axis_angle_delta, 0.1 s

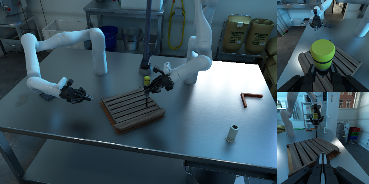R 521 -243 127, 0 99 -16, 100 0 0, 2. L 464 93 197, 0 -81 -59, -100 0 -1, 31. Camera 1415 218 914, -78 -15 -61, -19 98 0

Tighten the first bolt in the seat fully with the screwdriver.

right position: 0.0 0.0 0.0; rotation: -0.92 0.01 0.39 0.1; gripper: 0.0
left position: -2.6 3.8 -0.3; rotation: -0.05 0.24 -0.97 2.1; gripper: 0.0
